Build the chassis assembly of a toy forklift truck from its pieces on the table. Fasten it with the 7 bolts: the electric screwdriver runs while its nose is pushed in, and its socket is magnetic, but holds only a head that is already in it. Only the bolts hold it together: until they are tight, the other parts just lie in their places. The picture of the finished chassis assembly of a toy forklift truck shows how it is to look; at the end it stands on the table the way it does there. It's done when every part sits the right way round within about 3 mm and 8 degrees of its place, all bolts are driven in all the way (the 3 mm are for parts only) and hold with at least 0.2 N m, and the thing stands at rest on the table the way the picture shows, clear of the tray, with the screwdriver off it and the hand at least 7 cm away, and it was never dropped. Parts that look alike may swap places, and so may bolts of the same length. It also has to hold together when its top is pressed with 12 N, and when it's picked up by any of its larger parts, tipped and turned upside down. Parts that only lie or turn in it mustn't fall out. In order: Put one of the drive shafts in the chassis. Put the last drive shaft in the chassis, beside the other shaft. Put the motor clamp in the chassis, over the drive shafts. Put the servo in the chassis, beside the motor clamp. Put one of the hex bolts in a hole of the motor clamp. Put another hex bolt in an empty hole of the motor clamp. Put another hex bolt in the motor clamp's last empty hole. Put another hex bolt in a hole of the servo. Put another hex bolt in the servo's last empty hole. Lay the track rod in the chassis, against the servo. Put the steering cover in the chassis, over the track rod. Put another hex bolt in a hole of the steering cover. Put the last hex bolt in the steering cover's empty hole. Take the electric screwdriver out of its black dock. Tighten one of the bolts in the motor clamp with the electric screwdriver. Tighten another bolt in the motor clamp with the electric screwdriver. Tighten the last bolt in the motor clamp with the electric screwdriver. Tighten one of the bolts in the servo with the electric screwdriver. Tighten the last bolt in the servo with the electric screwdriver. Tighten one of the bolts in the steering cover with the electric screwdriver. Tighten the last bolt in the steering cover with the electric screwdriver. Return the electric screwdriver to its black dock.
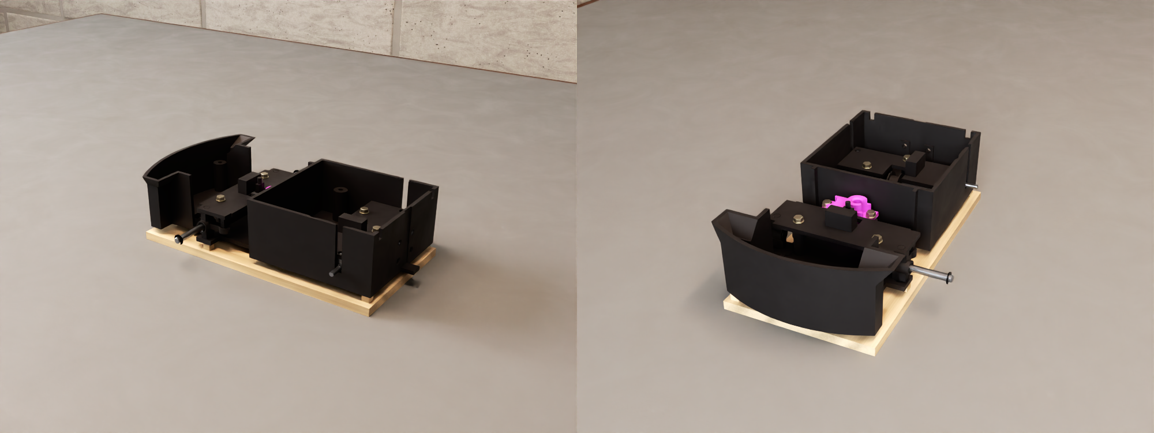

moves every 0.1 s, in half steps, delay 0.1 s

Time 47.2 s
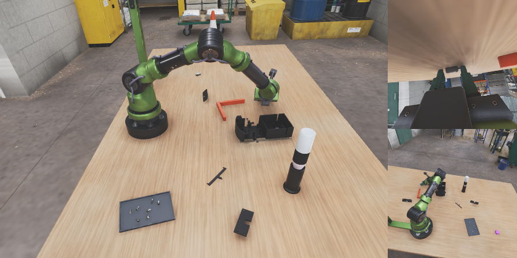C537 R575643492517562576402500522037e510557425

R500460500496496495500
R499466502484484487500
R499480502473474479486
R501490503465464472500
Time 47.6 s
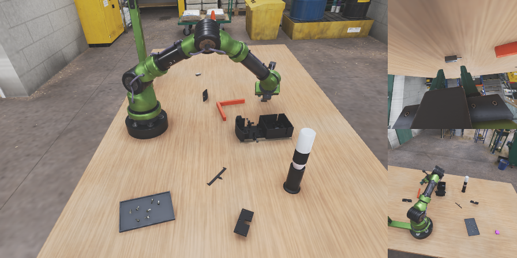C537 R575636493515569571401511511037e508550430

R500496500460456469500
R500500500459452471500
R500500500460450474500
R500504500460448477500
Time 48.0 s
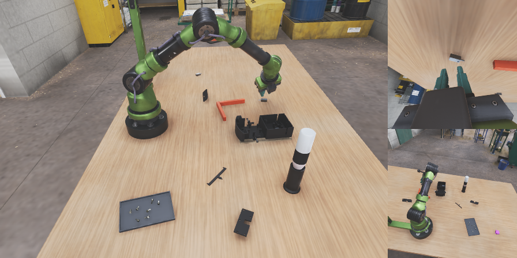C537 R575636493510585552409529471023e507546441

R501504498461446479500
R501504498461446484500
R501504498462444486500
R501508498463442489500
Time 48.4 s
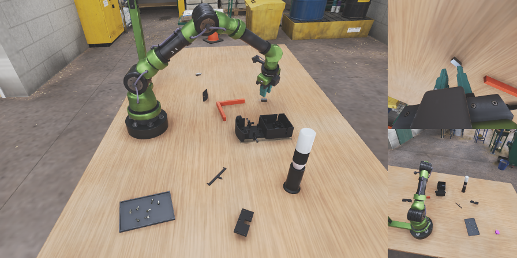C537 R575637492505595529434525430023e507546451

R501510498464442495500
R500512500467444498500
R500516500472450501500
R501518498478464502500
